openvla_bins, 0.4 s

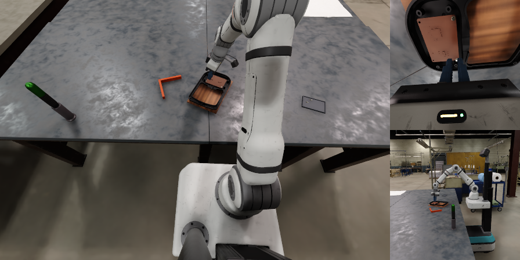R 82 -287 827, -17 38 91, -47 78 -42, 10. Base. Camera 658, 0 -48 -88

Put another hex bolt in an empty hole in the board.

191 133 104 122 152 107 31 128 128 128
